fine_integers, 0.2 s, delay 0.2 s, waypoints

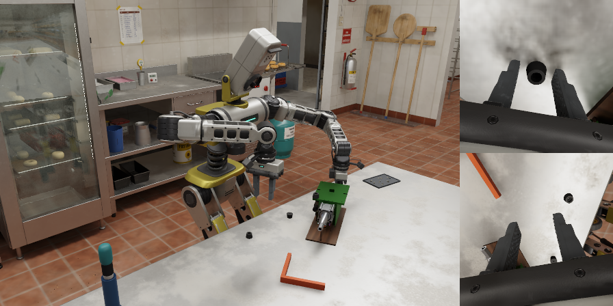R 399 -299 213, -1 0 -100, -99 -17 1, 40. L 421 229 15, 0 0 -100, 50 -87 0, 40. Base. Camera 1068 -1264 798, -60 72 -35, 77 64 -1
39884,-29927,21313,24020,-20185,-99,4045,42050,22931,1504,30321,8143,-34,4005,0,0,0

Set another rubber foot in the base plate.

39881,-29925,21312,24045,-20222,1,4045,42052,22924,1548,30275,8163,-1,5,0,-1,-3
